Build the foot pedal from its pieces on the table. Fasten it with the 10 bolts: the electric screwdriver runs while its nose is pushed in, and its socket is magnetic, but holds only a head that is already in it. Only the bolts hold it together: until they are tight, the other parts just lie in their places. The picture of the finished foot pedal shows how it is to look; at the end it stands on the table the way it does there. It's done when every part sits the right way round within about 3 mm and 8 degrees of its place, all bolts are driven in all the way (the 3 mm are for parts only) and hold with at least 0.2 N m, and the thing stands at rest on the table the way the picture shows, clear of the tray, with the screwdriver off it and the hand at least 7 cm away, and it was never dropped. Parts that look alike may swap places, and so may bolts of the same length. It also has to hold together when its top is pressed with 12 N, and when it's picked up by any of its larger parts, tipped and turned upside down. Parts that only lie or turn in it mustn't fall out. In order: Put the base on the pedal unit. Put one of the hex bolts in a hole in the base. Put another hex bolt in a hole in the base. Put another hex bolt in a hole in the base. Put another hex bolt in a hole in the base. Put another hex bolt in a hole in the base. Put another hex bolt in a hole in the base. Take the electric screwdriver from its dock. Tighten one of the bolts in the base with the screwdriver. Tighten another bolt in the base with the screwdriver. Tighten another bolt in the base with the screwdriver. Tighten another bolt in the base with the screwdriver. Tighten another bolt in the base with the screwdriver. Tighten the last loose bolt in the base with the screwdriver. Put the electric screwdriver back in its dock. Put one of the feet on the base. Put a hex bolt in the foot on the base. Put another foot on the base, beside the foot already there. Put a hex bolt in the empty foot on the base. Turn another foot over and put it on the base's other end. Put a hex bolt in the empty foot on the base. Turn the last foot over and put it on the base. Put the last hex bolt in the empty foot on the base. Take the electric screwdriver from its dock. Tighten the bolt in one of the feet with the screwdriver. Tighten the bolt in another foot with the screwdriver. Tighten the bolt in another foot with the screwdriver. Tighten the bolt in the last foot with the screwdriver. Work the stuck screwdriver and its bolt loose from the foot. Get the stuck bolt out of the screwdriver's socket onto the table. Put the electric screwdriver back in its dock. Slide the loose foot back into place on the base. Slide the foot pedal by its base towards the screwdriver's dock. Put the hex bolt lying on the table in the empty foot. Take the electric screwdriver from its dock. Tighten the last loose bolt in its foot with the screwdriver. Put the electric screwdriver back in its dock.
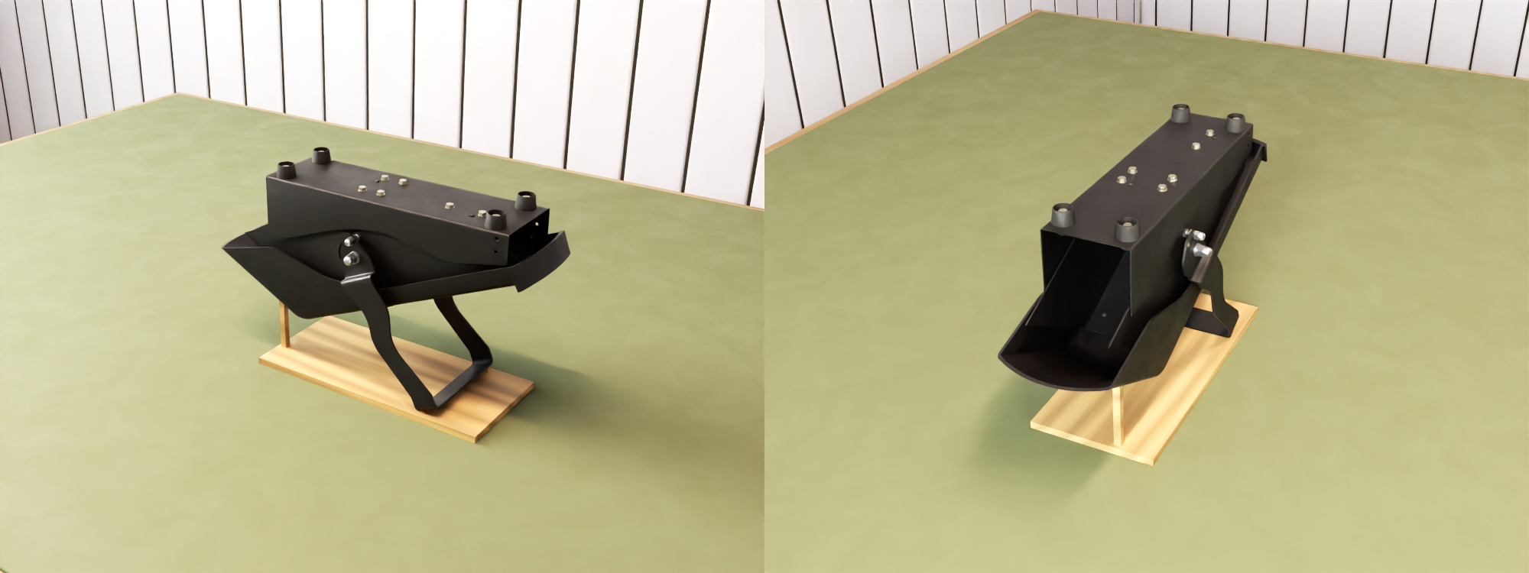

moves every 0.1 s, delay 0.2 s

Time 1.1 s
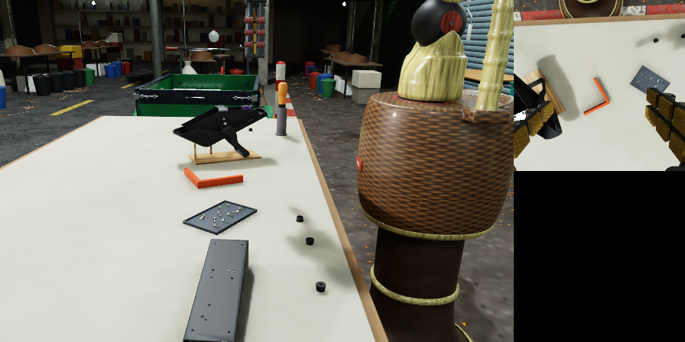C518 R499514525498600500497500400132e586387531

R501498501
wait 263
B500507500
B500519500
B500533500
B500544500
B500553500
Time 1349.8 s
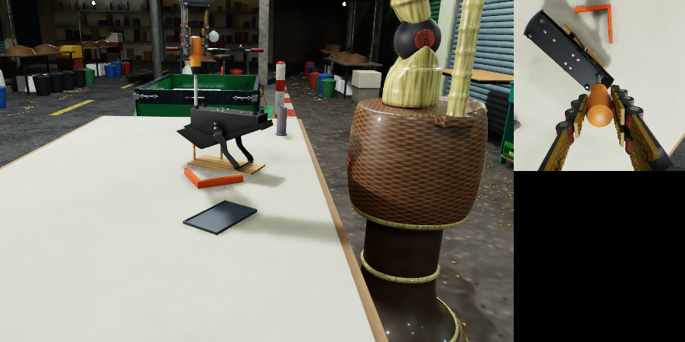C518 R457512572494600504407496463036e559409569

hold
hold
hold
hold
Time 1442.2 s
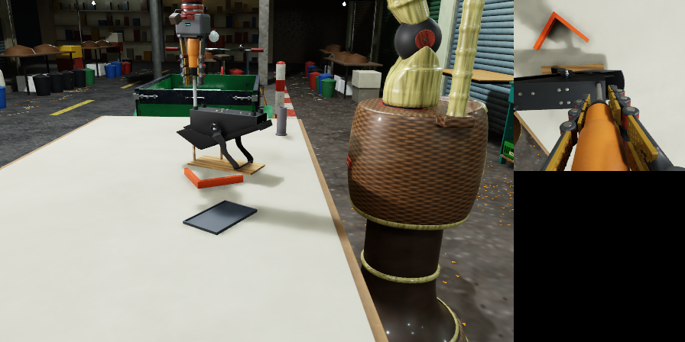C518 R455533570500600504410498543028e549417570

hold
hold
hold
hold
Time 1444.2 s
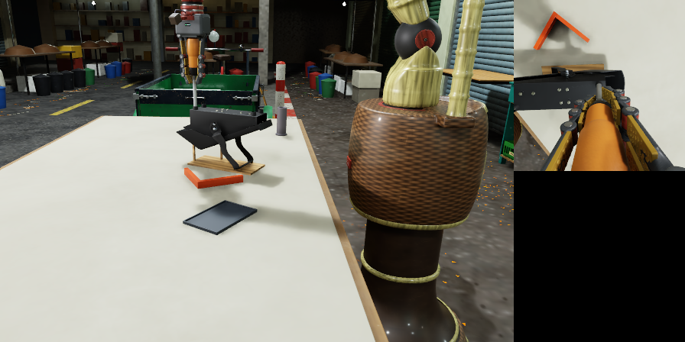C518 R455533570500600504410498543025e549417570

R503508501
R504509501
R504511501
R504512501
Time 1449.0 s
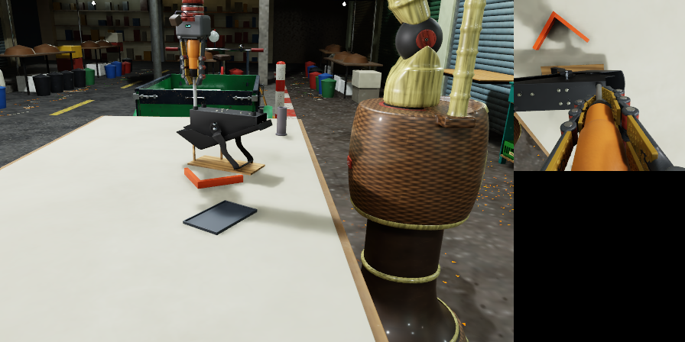C518 R455534570500600504410498544025e548418570

hold
hold
hold
hold
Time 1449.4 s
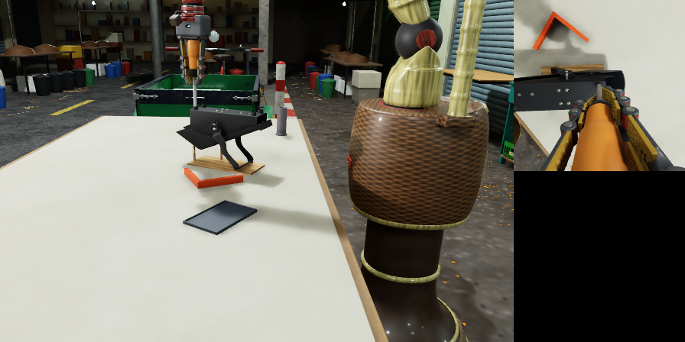C518 R455534570500600504410498544025e548418570

hold
hold
R504513501
R504514501
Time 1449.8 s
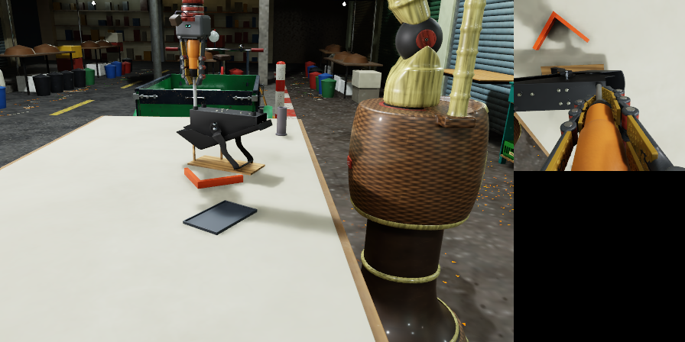C518 R455534570500600504410498544025e548418570

R505515501500500501500
R505517501
R506518501500500502500
R506520501
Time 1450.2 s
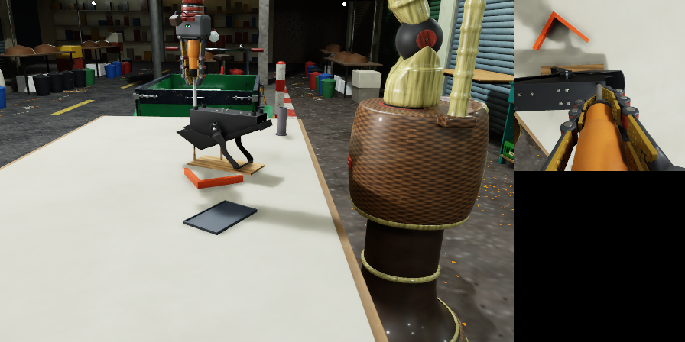C518 R455534570500600504410498544025e548418570

R506521501501500502500
hold
hold
R506521501
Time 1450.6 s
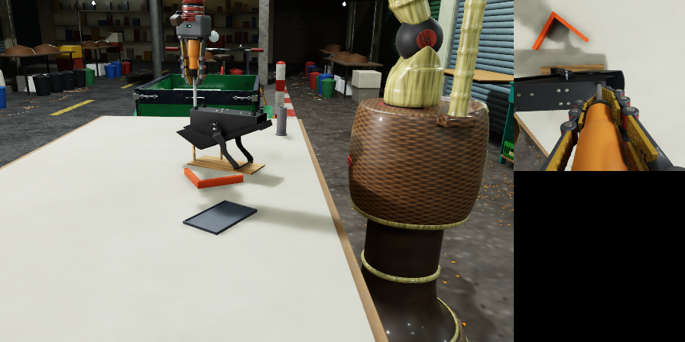C518 R455534570499600504410498544025e548418570

hold
hold
hold
hold
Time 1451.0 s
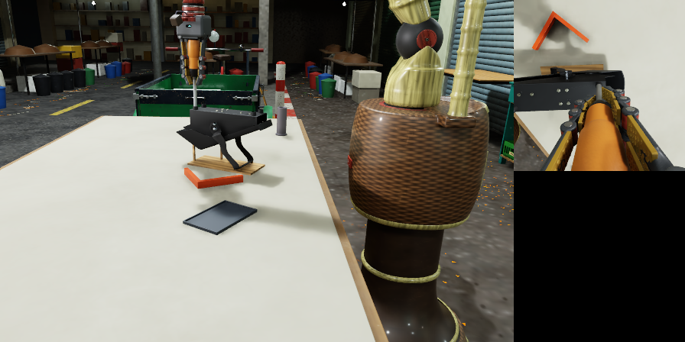C518 R455534570499600504410497544025e548418569

hold
hold
hold
hold
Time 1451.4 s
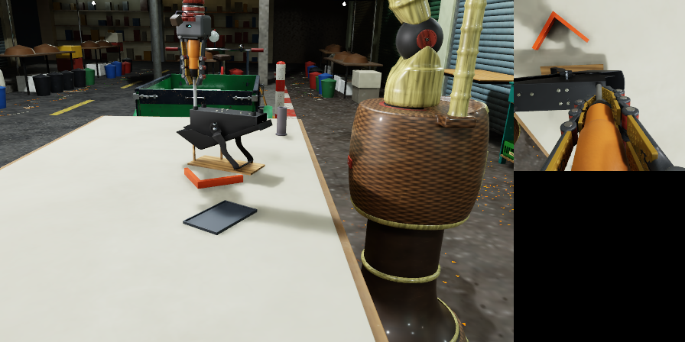C518 R455534570499600504410497544025e548418569

hold
hold
hold
hold
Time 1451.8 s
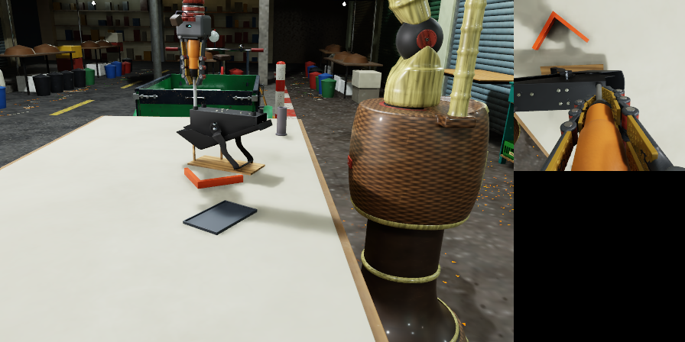C518 R455534570499600504410497544025e548418569

hold
R506522500501500503500
R507524500502500504500
R507525500502500505500
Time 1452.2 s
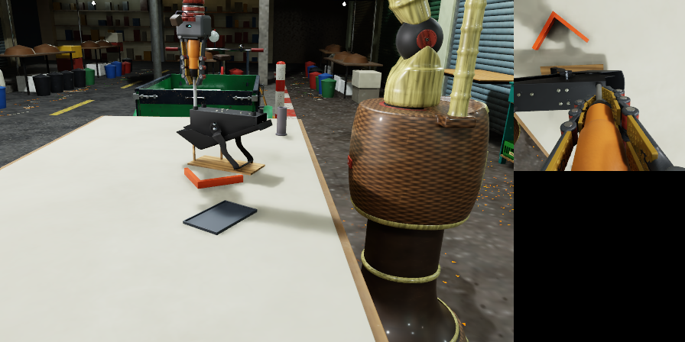C518 R455534570499600504410497544025e548418569

R507526500502500506500
hold
hold
hold
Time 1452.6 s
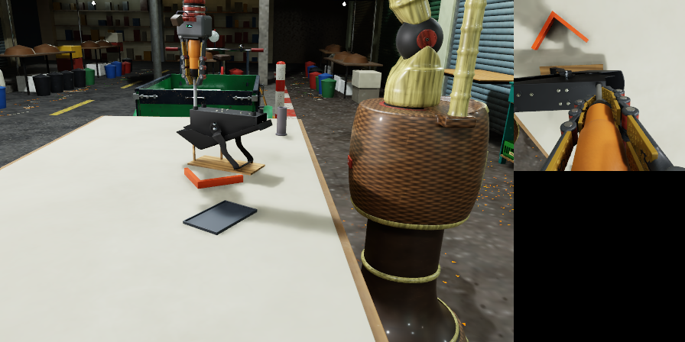C518 R456534570498600504410496543025e549417569

hold
hold
hold
hold
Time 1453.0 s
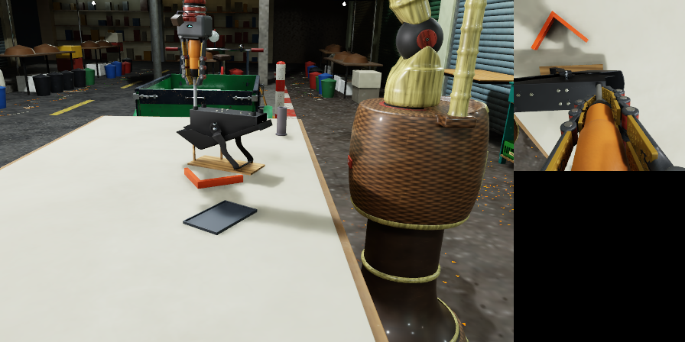C518 R456534570498600505410496543025e549417569

hold
hold
hold
hold
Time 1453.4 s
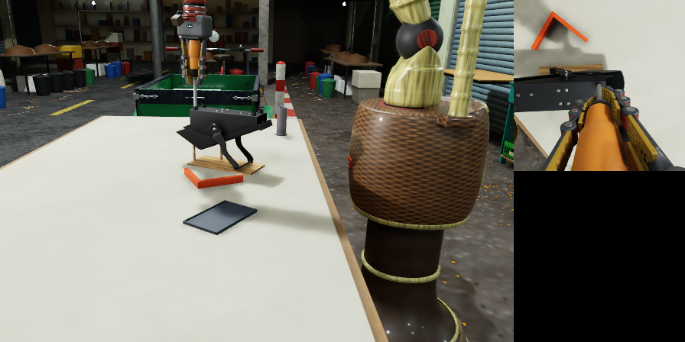C518 R456534570498600505410496543025e549417569

hold
hold
R506527501502500505500
R506527501503500506500
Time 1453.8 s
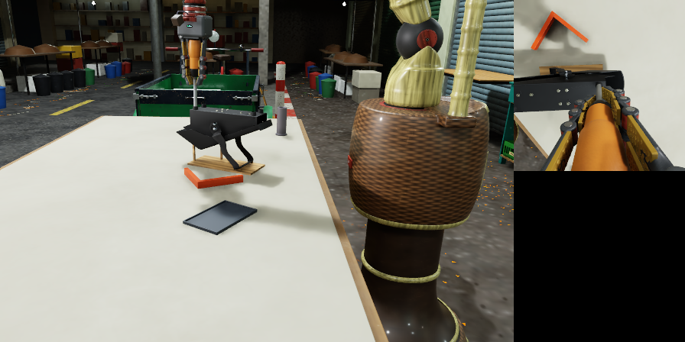C518 R456534570498600505410496543025e549417569

R506528501504501507500
R506528501504501508500
R506529501505500509500
hold
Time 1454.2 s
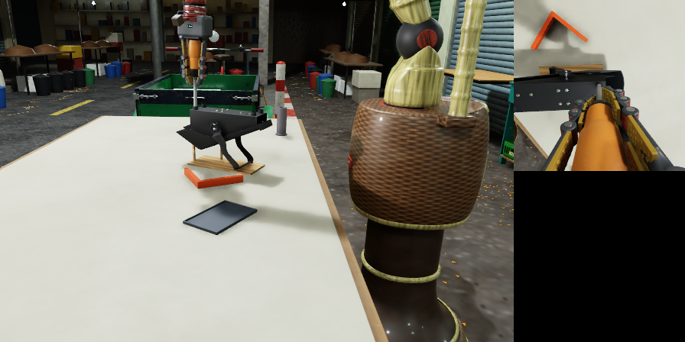C518 R456534570497600505410496543025e549417569

hold
hold
hold
hold
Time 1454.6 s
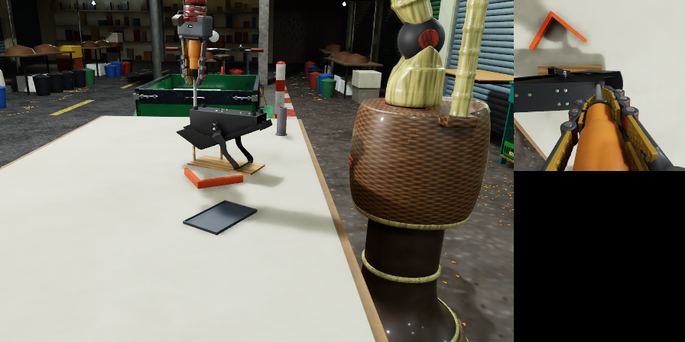C518 R455534570496600506410494542025e548418569

hold
hold
hold
hold
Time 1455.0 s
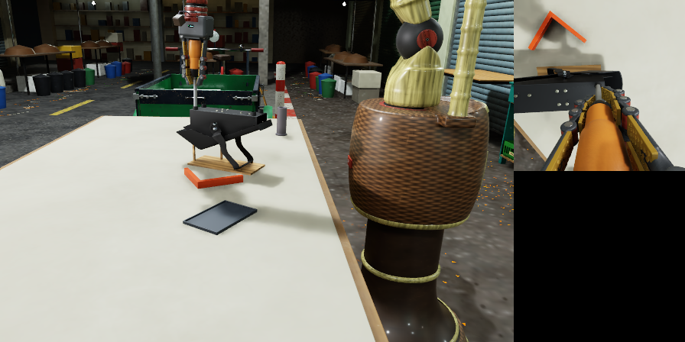C518 R456534570495600506410493543025e550416569

hold
hold
hold
hold
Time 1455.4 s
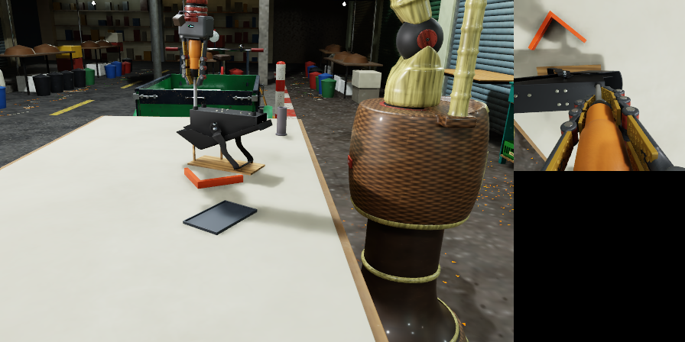C518 R456534570495600506410493543025e550416569

hold
R507529502505501508500
R507529502505501509500
R507529502506501510500
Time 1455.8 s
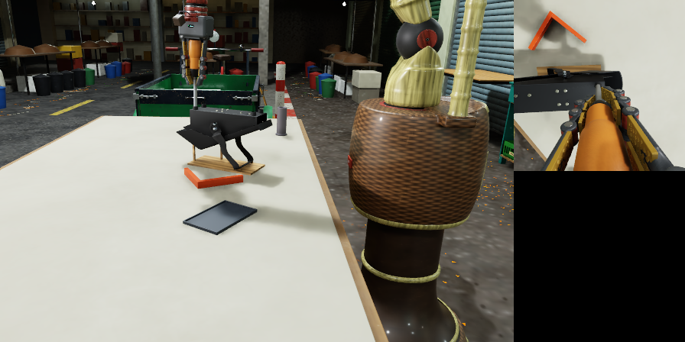C518 R456534570495600506410493543025e550416569

R507529502506501510500
hold
hold
hold
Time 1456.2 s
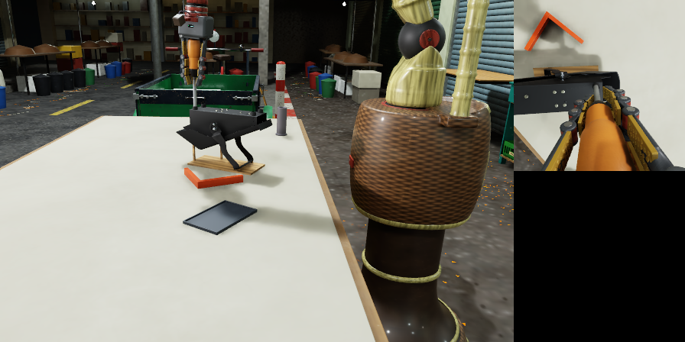C518 R455534569492599507410490542026e549417568

hold
hold
hold
hold
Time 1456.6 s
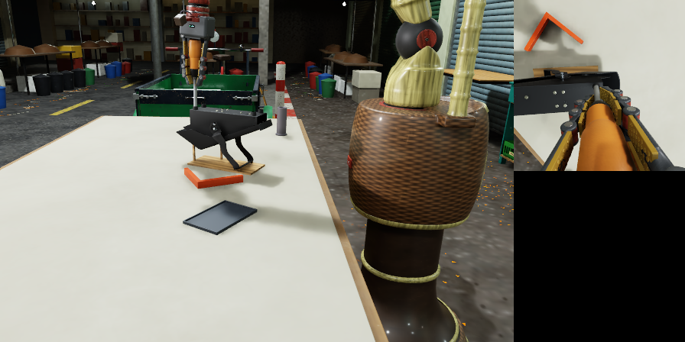C518 R455534570492599506410490543026e552415569

hold
hold
hold
hold
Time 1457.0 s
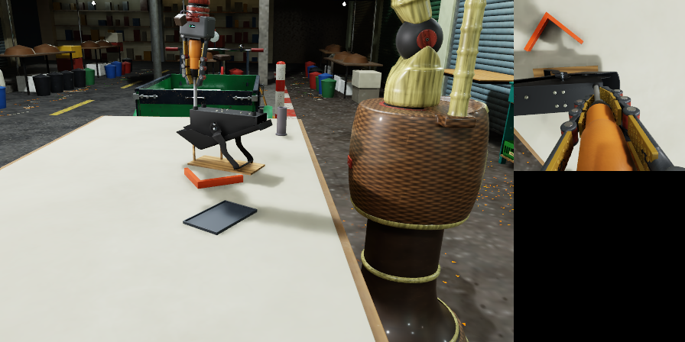C518 R455534570492599506410490543026e552415569

hold
hold
hold
hold
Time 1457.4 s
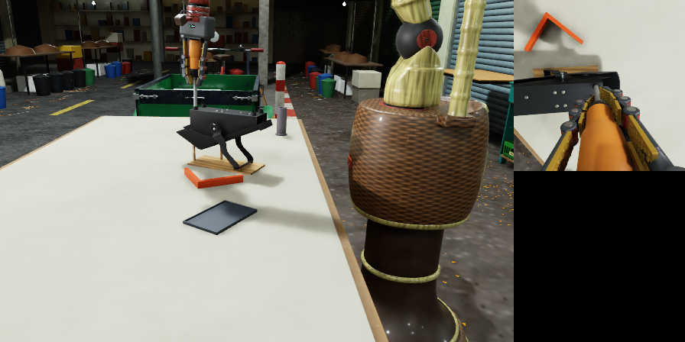C518 R455534570492599506410490543026e552415569

hold
hold
hold
hold
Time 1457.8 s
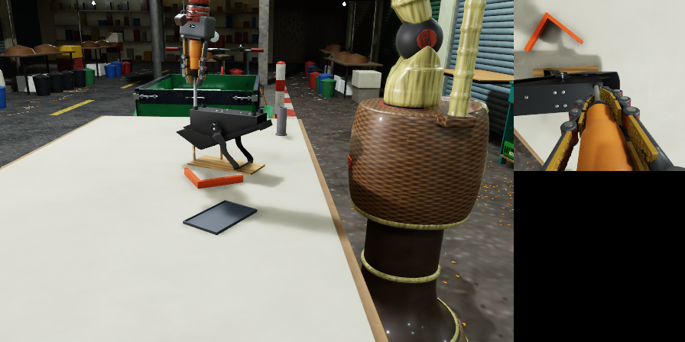C518 R455534570491599506410490543026e552415569

hold
hold
hold
hold
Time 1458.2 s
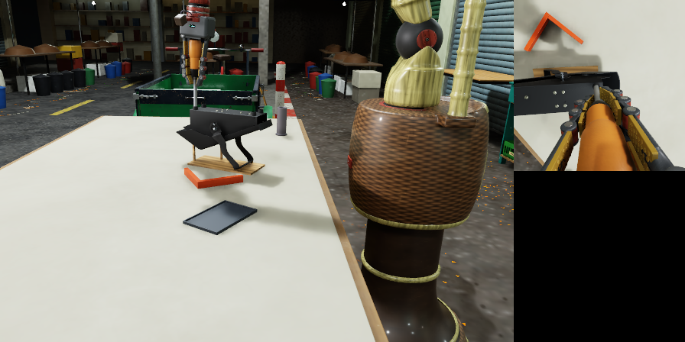C518 R455534570492599506410490543026e552415569

hold
hold
hold
hold
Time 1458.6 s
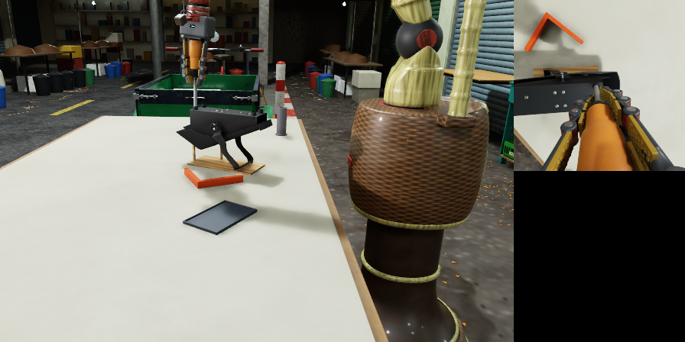C518 R455534570492599506410490543026e552415569

hold
hold
hold
hold
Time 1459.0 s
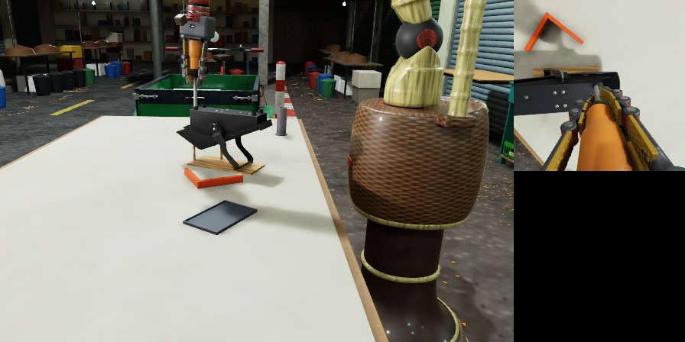C518 R455534570492599506410490543026e552415569

hold
hold
hold
hold
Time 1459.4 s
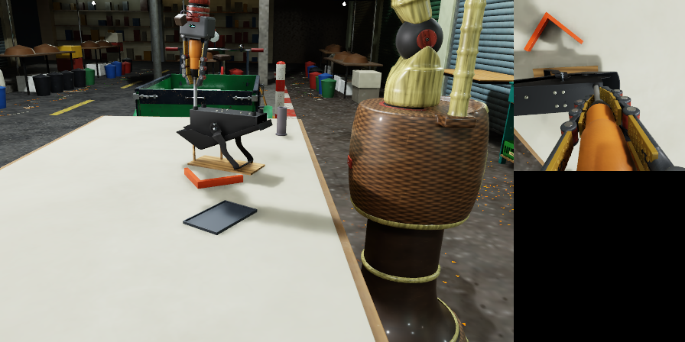C518 R455534570491599506410490543026e552415569

hold
hold
hold
hold
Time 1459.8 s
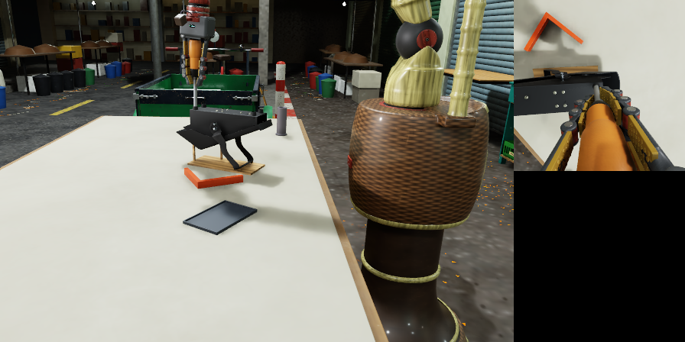C518 R455534570492599506410490543026e552415569

hold
hold
hold
hold
